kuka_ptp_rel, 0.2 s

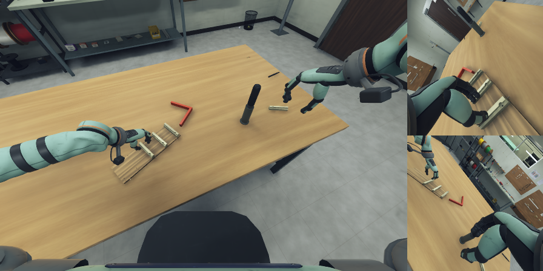R joints 56 93 -25 130 118 -78 44, 417 -240 320, 0 0 -100, 82 57 0, 36, tips 12 14 105, 18 63 106, 3 64 105. L joints 36 77 -47 126 64 -55 40, 433 247 81, 6 9 -99, -79 62 1, 29, tips 13 -19 104, 18 -60 105, 4 -60 105. Torso joints 228. Base. Head 0 48. Camera 144 0 580, 56 0 -83, 0 -100 0

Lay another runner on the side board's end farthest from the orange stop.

R: PTP_REL {A1 -0.64, A2 0.28, A3 0.23, A4 -0.32, A5 0.08, A6 0.52, A7 -0.81}
R: GRIP(36.1)
L: PTP_REL {A1 0.34, A2 -0.38, A3 -0.13, A4 -0.06, A5 0.08, A6 -0.61, A7 0.28}
L: GRIP(29.3)
SET_base({forward 2.4, left -9.6, turn_left 1.60})
